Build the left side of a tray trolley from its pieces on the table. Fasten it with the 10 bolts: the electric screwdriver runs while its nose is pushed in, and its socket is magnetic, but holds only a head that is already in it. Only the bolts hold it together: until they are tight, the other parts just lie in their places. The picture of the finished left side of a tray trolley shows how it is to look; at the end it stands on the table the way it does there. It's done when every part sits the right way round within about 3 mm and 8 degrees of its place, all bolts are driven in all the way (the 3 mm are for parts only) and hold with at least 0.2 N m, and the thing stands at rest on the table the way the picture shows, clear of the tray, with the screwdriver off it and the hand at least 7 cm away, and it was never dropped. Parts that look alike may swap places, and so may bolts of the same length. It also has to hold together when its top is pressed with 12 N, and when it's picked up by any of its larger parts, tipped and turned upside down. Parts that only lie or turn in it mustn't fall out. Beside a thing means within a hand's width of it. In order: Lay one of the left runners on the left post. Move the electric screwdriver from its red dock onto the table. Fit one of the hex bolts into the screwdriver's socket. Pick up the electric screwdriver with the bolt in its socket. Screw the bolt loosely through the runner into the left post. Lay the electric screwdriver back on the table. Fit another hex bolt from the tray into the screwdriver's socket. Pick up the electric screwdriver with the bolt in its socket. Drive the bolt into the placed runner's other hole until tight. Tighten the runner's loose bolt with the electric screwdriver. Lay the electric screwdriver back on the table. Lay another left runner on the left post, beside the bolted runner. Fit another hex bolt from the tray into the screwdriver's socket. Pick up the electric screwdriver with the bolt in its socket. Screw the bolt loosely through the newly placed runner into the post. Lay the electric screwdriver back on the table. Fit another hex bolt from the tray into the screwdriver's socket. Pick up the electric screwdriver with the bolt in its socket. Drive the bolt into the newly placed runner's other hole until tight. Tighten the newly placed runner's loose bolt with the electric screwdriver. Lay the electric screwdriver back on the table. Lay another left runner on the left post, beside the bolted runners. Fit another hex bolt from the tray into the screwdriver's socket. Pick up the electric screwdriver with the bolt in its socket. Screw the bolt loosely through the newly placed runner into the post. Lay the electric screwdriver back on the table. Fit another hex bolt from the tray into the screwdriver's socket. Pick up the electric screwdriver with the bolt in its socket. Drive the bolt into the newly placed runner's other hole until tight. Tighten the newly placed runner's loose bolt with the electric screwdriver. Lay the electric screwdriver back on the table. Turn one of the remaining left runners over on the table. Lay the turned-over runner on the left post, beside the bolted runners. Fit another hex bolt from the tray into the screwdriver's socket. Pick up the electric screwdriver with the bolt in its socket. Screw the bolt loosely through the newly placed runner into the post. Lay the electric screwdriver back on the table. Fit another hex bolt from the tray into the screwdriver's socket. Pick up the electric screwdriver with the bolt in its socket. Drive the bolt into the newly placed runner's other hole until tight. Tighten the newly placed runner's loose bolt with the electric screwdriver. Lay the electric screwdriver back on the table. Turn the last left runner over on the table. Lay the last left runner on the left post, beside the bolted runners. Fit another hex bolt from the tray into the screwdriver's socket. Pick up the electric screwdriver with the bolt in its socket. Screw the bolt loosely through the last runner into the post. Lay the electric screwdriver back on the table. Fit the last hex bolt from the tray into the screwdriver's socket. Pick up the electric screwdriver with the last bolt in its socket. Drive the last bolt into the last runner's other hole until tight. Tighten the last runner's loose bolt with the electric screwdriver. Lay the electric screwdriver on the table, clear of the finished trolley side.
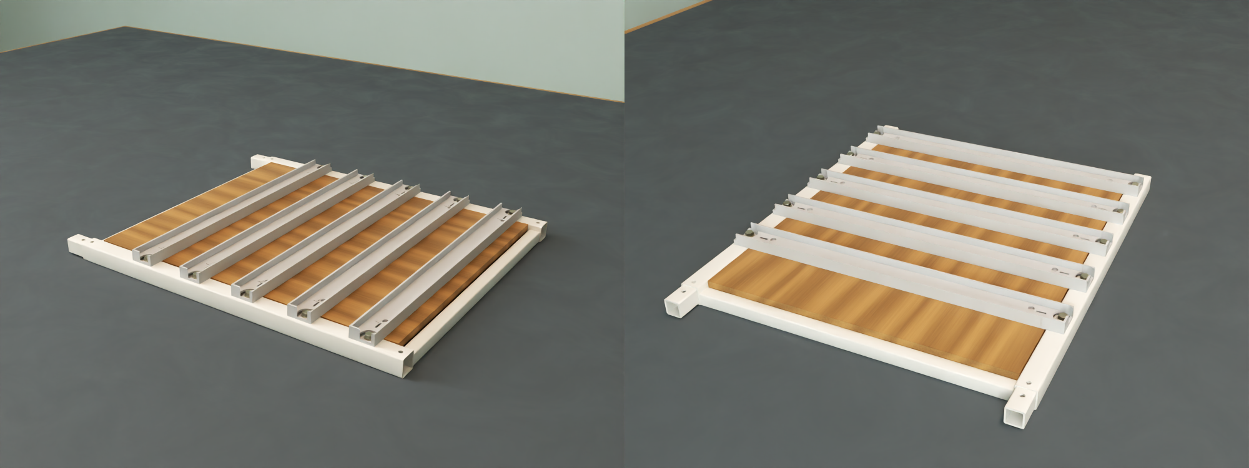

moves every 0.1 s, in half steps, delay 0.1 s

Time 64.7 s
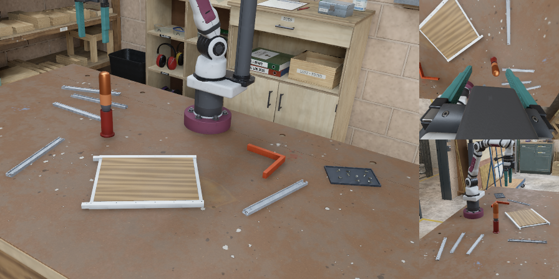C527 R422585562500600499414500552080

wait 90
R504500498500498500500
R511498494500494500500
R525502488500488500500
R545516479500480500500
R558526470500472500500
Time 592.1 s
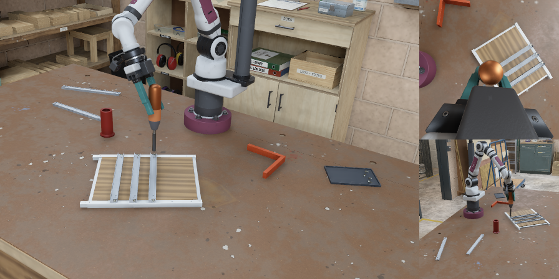C527 R469630545540588476448501415037

R501508499
R500510500
R500510500
R500508500
hold
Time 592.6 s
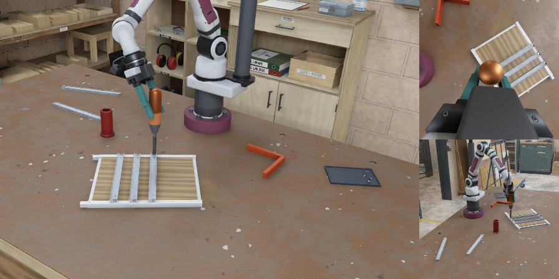C527 R469633544541588476448501415037

R499502501
hold
R497500500
R499500499
R500502497
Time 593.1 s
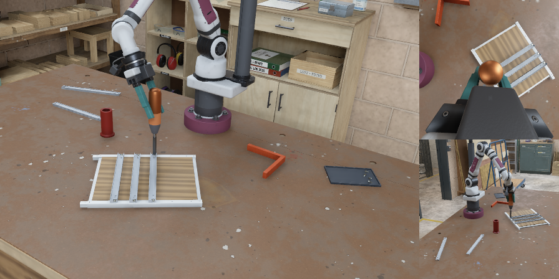C527 R469633544541588476448501415037

hold
R501500499
R503498500
R503500503
R500500503
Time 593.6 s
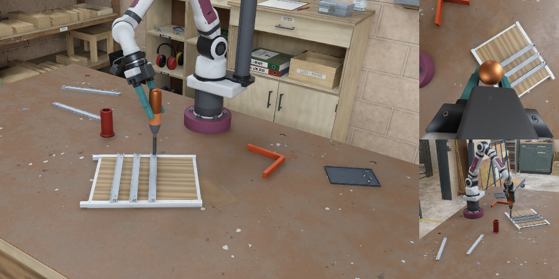C527 R469633544540588476448501415037

R499500504
R497500503
R496500502
R496500499
R497500497
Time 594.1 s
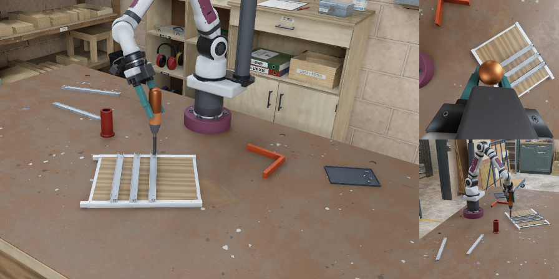C527 R469633545541588475448501415037

R498500496
R500500494
R501500496
R504500498
hold
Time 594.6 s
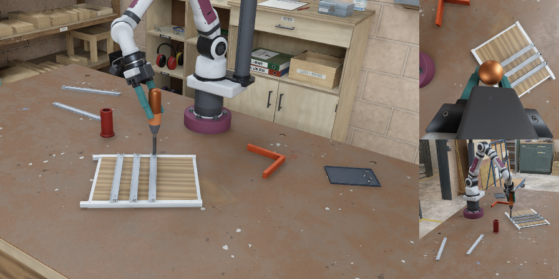C527 R469633544541588477448502415037

R504500501
R503500503
R502498504
R497500503
hold
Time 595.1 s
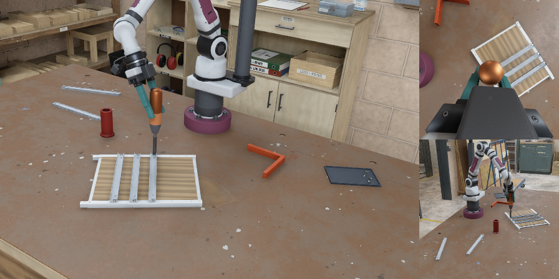C527 R470633545540588476448500414037

R497500500
hold
hold
hold
hold
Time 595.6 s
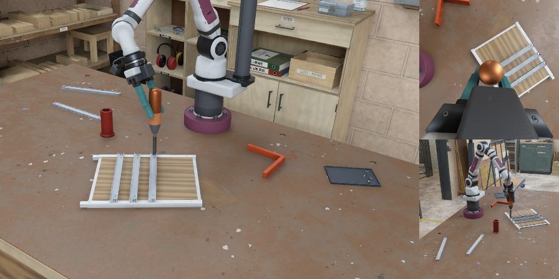C527 R469633545541588476448501415037

hold
hold
hold
R500502500
R501504499
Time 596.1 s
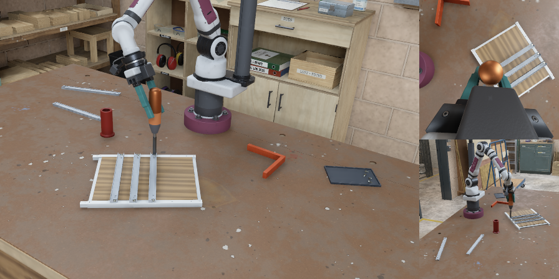C527 R469633545541588476448501415037

R501506499
hold
hold
R500504500
R500504500
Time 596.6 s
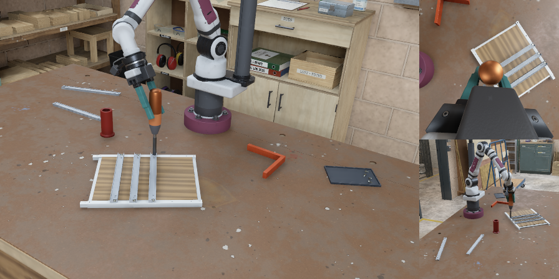C527 R469634544541588476448501415037

R500504500
R500504500
R500506500
hold
hold
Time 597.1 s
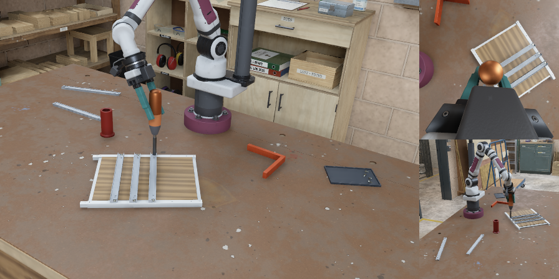C527 R469634544541588476448501415037

R501504499
hold
R500506500
hold
hold
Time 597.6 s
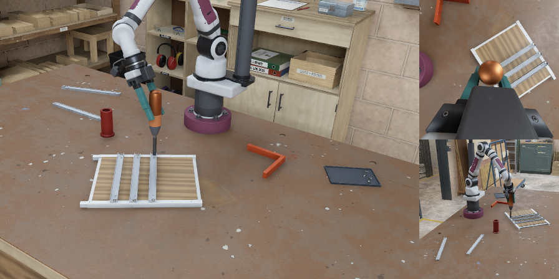C527 R469635544541588476448501415037

hold
hold
R501506499
hold
hold
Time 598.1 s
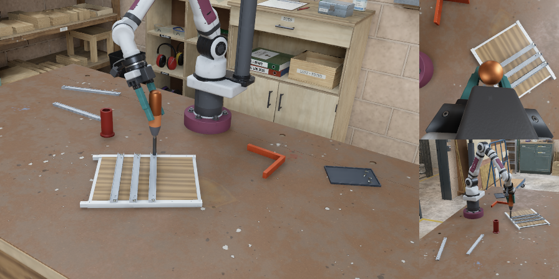C527 R469635544541588477448501414036

hold
R500506500
hold
hold
hold
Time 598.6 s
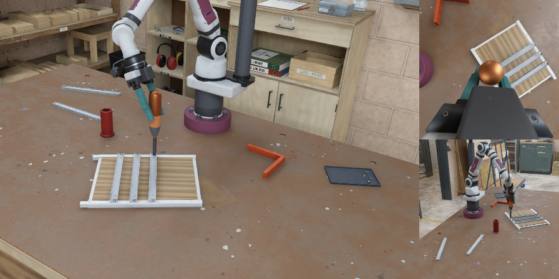C527 R469635544541588476448501415037

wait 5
R500498500
R500492500
R492494485510500495500
R486498465525500491500
R483502457529500486500
R483504457528502485500
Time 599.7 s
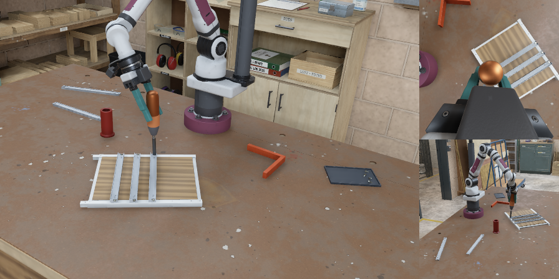C527 R467634540545589490449516415036

R482508458526502486500
R483510460526502486500
R489502471517502491500
R495494487
R499492499
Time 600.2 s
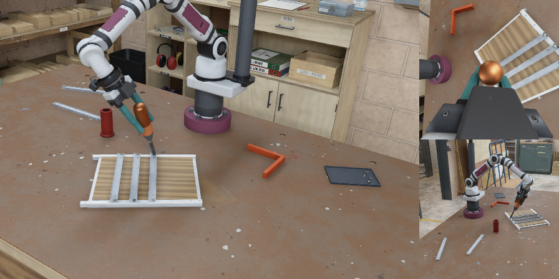C527 R464636531555583510452542423037

hold
hold
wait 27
R500494500
R501486499
R510482498503504500500
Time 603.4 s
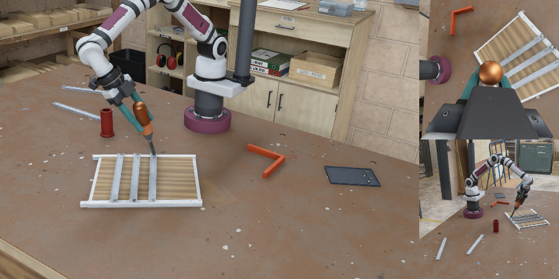C527 R464634531555583509452541422037

R537492499510514498500
R564506502515524498500
R577516511520530496500
R582522524523532496500
R581520537525534496500
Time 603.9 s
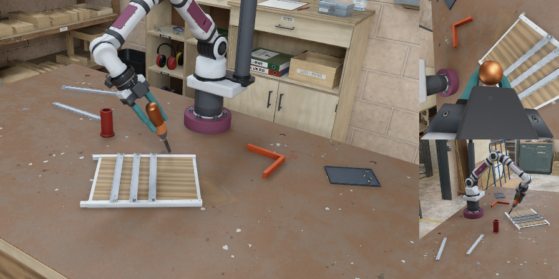C527 R478636532558581508439550438036

R577518544528536496500
R572518548531538496500
R571520550534538493500
R571522544537538493500
R571524533541538494500
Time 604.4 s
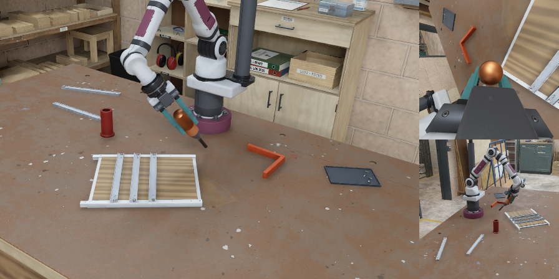C527 R498642544564576509427564477037

R567524510544538494500
R565522484544538494500
R559518460544536494500
R555514444542534496500
R551510436542532496500
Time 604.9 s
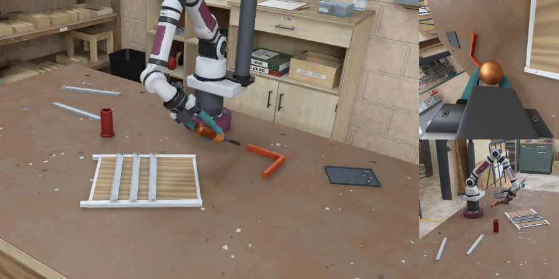C527 R515648541571568515431566529037

R550508432544530497500
R550508429542528498500
R550508432541528500500
R551508433541526500500
R554508436541524500500
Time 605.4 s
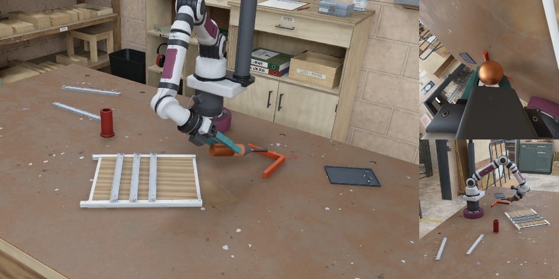C527 R529651523577560522444547568037

R555510441540522501500
R555512447537520502500
R556516451537518502500
R554526457534516502500
R547538470531514502500
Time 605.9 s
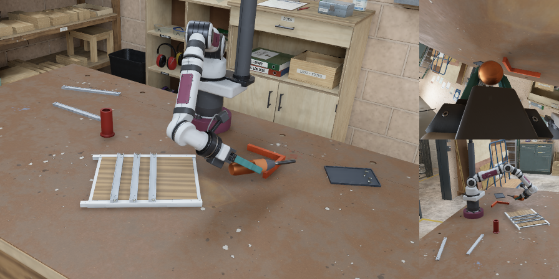C527 R543655509580552530456516588037

R536546482526512502500
R522548491516508501500
R508542497508504500500
R501530499
R499518499
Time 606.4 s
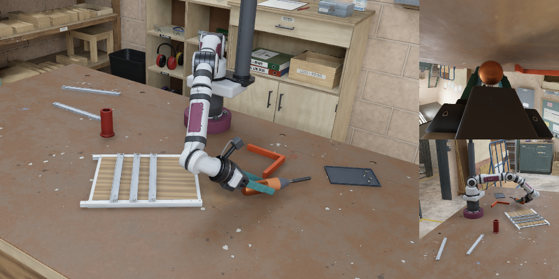C527 R550666505581548533462500593037

R499508499
R500504500
R500500500
R500500500500500500518
hold
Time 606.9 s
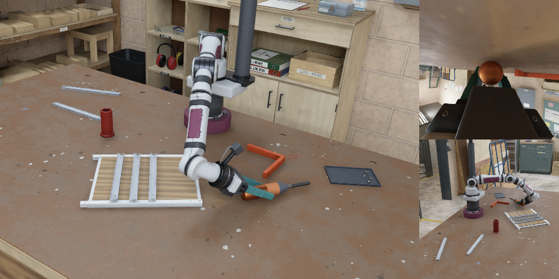C527 R550668505581548533462501593037

hold
hold
hold
hold
hold
hold
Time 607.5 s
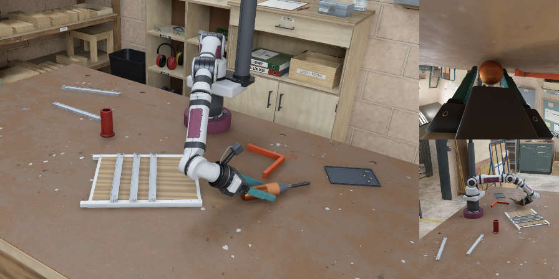C527 R550668505581548533462501593055

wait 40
R500496500
R500488500
R500472500
R499450499500502500500
R490434496499504501500
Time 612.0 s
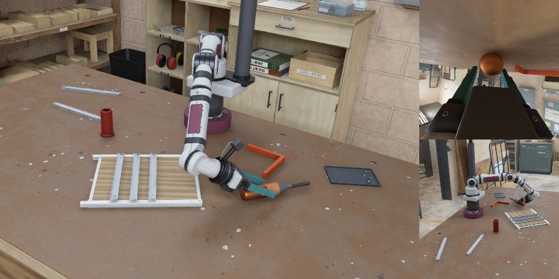C527 R550662505582548532463501593055

R471424493494506503500
R449424485493508504500
R426440477492510506500
R410460474490512507500
R403474470489514509500
